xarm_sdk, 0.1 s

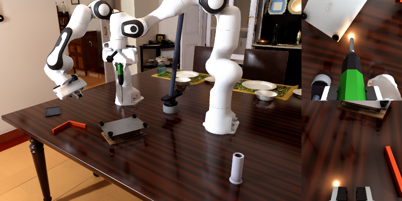R 415 -390 145, -15 80 -58, 99 9 -13, 10. L 335 -97 335, 3 0 -100, 23 -97 1, 28. Camera 1250 855 632, -73 -59 -35, -63 78 -2
right.set_servo_cartesian([414.8, -390.5, 145.2, -167.2, -53.8, 85.1])
right.set_gripper_position(104)
left.set_servo_cartesian([335.4, -96.8, 335.3, 179.5, -1.7, 13.3])
left.set_gripper_position(298)

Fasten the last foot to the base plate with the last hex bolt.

right.set_servo_cartesian([427.9, -443.4, 136.4, -168.9, -39.5, 89.9])
right.set_gripper_position(105)
left.set_servo_cartesian([315.1, -63.4, 306.0, 180.5, -1.6, 13.2])
left.set_gripper_position(0)
